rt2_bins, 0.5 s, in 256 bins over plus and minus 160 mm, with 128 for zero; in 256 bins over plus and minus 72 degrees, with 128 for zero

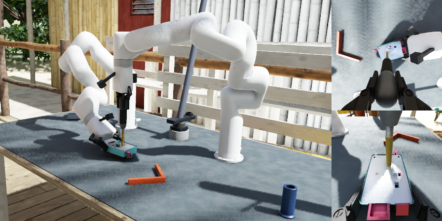R 393 -45 42, -3 87 -50, 100 3 0, 85. L 395 16 237, 0 1 -100, -26 -97 -1, 35. Camera 1287 1016 518, -74 -64 -22, -66 75 4

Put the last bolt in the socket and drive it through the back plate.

0 128 128 128 128 128 128 43 128 128 128 128 128 128 254
